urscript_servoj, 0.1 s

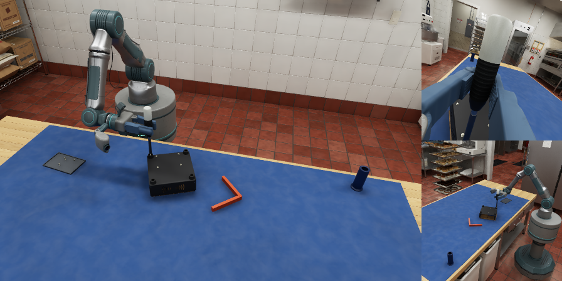R joints -2 36 114 96 86 30, 542 268 216, 7 100 -2, 100 -7 1, 26. Torso joints 56. Base. Camera 1429 695 884, -79 -17 -59, -23 97 3
servoj([-0.0412, 0.6314, 1.9839, 1.6681, 1.5078, 0.5157])
rq_move(181)
set_torso([0.056])
set_base([0.000, 0.000, 0.0000])

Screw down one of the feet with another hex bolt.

servoj([-0.0413, 0.6337, 1.9836, 1.6678, 1.5068, 0.5154])
rq_move(255)
set_base([0.000, 0.000, -0.0001])
